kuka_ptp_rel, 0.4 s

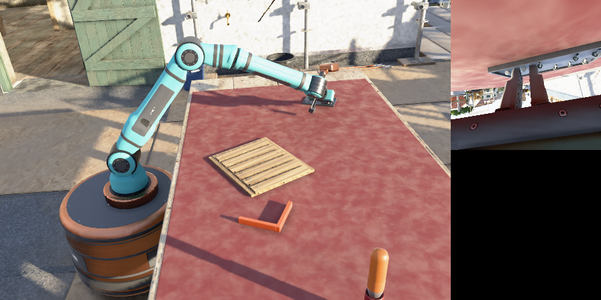R joints -1 34 81 60 54 -95, 1028 168 18, 36 69 -62, -89 46 -1, 12. Base. Camera 611 -1668 832, -4 87 -49, 100 0 -8

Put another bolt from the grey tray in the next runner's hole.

PTP_REL {A1 0.06, A2 -0.12, A3 -0.05, A4 -0.40, A5 0.21, A6 0.46}
GRIP(0.0)
